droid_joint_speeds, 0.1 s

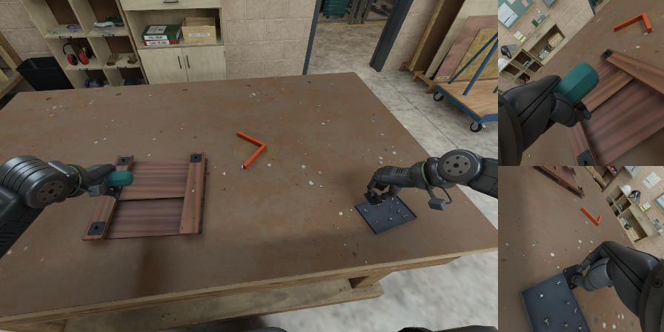R joints 65 89 -89 103 112 -36 -47, 428 -393 79, 0 0 -100, 72 70 0, 0, tips 13 31 104, 13 48 104, 6 37 56, -9 35 50, -18 34 45. L joints 18 57 -19 120 48 -72 31, 490 280 125, 0 -9 -100, -99 12 -1, 0, tips 14 -39 97, 18 -20 93, 5 -35 64, -8 -32 62, -19 -31 61. Torso joints 689. Base. Camera 130 -4 596, 65 -8 -76, -12 -99 0

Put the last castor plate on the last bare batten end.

[0.00, 0.00, 0.00, -0.01, 0.02, 0.00, -0.02, 1.00, 0.000, 0.000, 0.000, -0.002, -0.012, -0.001, 0.000, 0.000, 0.000, 0.000, 0.000, 0.000, 0.000, 0.000, 0.000, 0.01, -0.01, -0.01, 0.00, -0.01, -0.01, 0.01, 1.00, 0.000, 0.000, 0.000, -0.002, 0.003, -0.011, 0.000, 0.000, 0.000, 0.000, 0.000, 0.000, 0.000, 0.000, 0.000, 0.000, -0.001, 0.089, -0.01]
